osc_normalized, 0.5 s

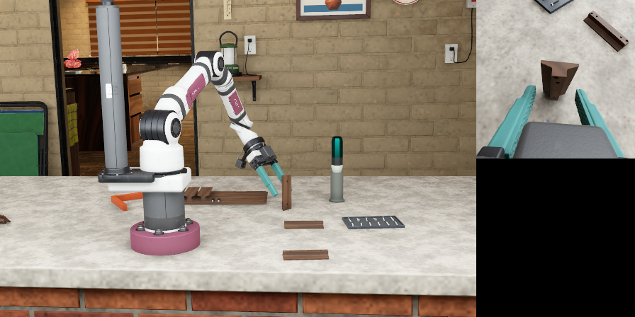R 347 -271 56, -42 -51 -75, -77 63 1, 52. Camera -1460 -347 487, 98 11 -18, 11 -99 -2

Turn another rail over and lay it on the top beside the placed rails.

[-0.028, -0.039, 0.032, 0.402, -0.323, -0.009, -0.29]
